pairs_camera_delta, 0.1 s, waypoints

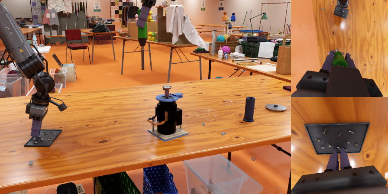R -433 140 1111, -24 94 25, 12 28 -95, 12. L -18 -272 1046, -33 91 24, -7 -28 96, 37. Base. Camera 1236, -1 -96 -29

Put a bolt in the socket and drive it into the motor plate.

R: position x=-1 y=+2 z=+1 rotation rx=+0.1 ry=-0.1 rz=-0.2 | L: position x=+0 y=-1 z=+0 grip=-10 | base forward=+0 left=+0 turn_left=-0.1
